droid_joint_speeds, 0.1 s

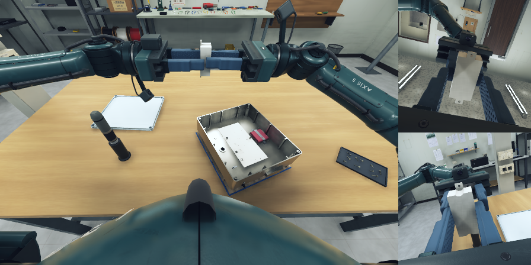R joints 67 49 -56 109 -34 39 -60, 441 -27 371, 2 100 2, 100 -2 0, 29. L joints 100 50 -99 108 10 33 85, 442 2 370, 0 -100 0, 100 0 0, 44. Torso joints 332. Base. Head 0 48. Camera 108 0 498, 67 0 -74, 0 -100 0

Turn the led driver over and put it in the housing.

[0.00, 0.00, 0.00, 0.00, 0.00, 0.00, 0.00, 0.84, 0.04, 0.17, -0.04, 0.00, -0.04, 0.16, 0.05, 0.60, 0.000, 0.000, 0.000, 0.00, 0.00, 0.00]
